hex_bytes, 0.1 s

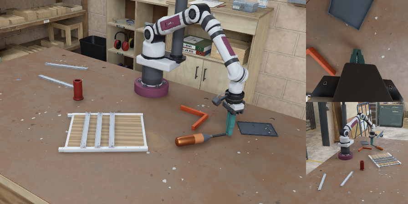R 337 664 1071, 4 100 2, 37 0 -93, 2. Camera 690, 3 46 89, 100 -6 0

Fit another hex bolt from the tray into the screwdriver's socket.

7FA7FF7E67FF8C2800FFF
